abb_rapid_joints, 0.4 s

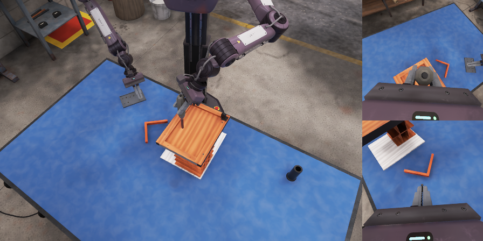R joints 55 65 -115 102 3 -12 -112, 414 -219 142, 46 39 -80, 61 -79 -4, 2. L joints 70 33 -64 78 -65 -9 70, 643 71 408, 34 -47 -81, -81 -59 1, 29. Torso joints 937. Base. Camera 1208 247 1186, -54 -16 -83, -23 97 -4
T_ROB_R: MoveAbsJ [54.5,64.8,-115.4,102.3,3.3,-12.3,-111.5], vmax, fine, tool0;
T_ROB_R: g_MoveTo 2.3;
T_ROB_L: MoveAbsJ [69.9,33.5,-64.2,77.6,-65.2,-8.8,69.6], vmax, fine, tool0;
T_ROB_L: g_MoveTo 28.9;
Set_torso [937.2];
Set_base [0.0,0.0,0.0];

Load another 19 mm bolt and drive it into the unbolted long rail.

T_ROB_R: MoveAbsJ [46.1,56.2,-115.2,92.0,31.7,-0.1,-116.2], vmax, fine, tool0;
T_ROB_R: g_MoveTo 4.7;
T_ROB_L: MoveAbsJ [68.4,28.2,-64.9,85.7,-65.9,-15.1,77.1], vmax, fine, tool0;
T_ROB_L: g_MoveTo 0.1;
